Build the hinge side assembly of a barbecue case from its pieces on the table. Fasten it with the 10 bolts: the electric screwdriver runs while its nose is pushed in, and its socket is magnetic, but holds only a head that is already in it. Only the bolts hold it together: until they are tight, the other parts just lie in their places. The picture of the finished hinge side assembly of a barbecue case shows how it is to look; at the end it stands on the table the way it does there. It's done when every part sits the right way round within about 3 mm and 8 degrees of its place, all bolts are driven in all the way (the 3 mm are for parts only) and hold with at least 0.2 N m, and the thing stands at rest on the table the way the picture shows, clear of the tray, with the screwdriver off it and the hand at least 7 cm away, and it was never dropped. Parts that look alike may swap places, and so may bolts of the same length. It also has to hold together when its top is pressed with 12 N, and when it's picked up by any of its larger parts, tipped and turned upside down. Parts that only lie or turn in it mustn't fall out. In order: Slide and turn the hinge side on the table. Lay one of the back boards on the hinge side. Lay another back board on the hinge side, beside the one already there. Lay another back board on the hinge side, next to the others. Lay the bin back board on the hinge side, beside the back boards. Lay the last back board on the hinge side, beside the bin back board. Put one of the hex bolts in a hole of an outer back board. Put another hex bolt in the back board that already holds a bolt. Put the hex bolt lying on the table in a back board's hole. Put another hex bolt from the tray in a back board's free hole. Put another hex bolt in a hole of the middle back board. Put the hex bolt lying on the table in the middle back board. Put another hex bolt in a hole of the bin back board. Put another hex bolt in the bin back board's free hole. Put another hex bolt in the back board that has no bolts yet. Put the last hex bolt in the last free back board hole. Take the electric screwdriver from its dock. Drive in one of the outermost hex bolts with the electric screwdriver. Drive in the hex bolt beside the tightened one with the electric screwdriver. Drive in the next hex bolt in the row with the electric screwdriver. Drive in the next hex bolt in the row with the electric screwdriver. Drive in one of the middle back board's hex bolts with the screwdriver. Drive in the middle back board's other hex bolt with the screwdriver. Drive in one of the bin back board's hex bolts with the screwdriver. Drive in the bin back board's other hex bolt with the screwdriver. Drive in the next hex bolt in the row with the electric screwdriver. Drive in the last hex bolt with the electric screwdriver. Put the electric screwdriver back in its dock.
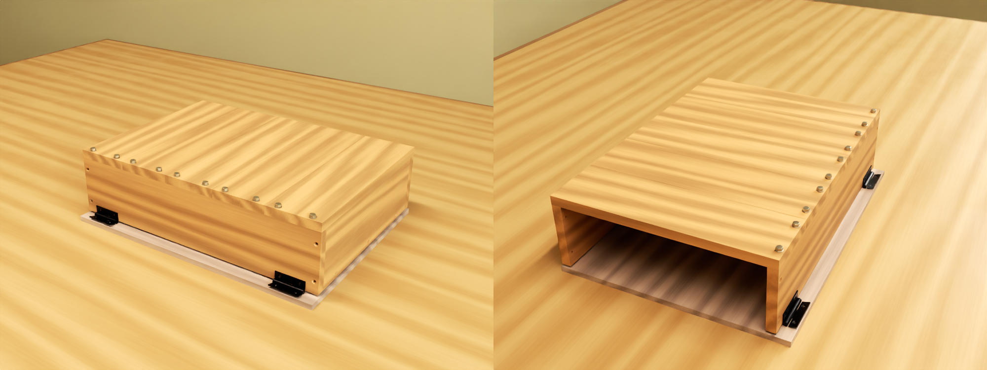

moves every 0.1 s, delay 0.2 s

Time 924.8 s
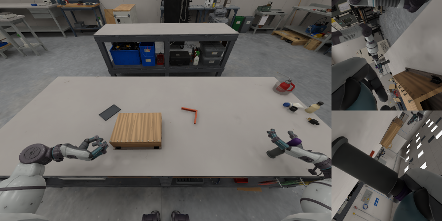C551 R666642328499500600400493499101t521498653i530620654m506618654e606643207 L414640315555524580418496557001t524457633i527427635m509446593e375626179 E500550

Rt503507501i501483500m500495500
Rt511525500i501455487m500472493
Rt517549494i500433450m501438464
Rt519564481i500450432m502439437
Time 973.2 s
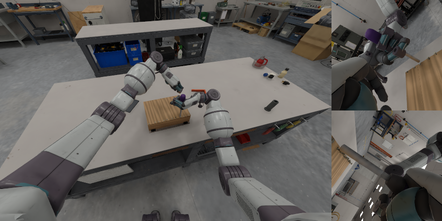C551 R504617376411493545455491411000t548577628i529551581m507550580e574643269 L519628404543589516437516576001t524457633i527426635m509446593e434597321 E500550

Ri501507492m501507493e505500499
R500501499
hold
hold
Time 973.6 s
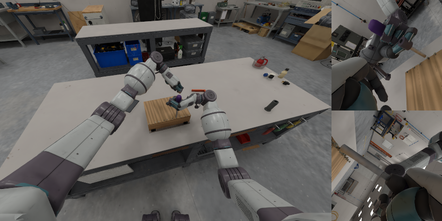C551 R500616374411492546455491411000t548577628i530551581m508550580e575644268 L519627404543589516437516576001t524457633i527426635m509446593e435597321 E500550

hold
hold
Ri501507492
hold
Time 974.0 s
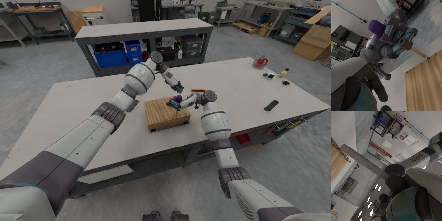C551 R500616374411492545455491411000t548577628i530551581m508550580e575644268 L519628404543589516437516576001t524457633i527426635m509446593e435597321 E500550

hold
Rm499507494
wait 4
R498501501
R497502502
hold
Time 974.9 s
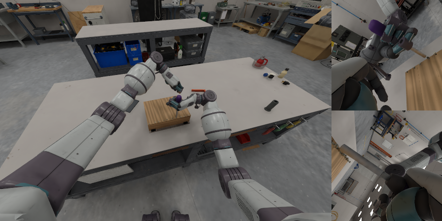C551 R500616374411492545455491411000t548577628i530551581m507550581e575644268 L519628404543589516437516576001t524457633i527426635m509446593e435597321 E500550

Rm500506493
R500500500
hold
hold
hold
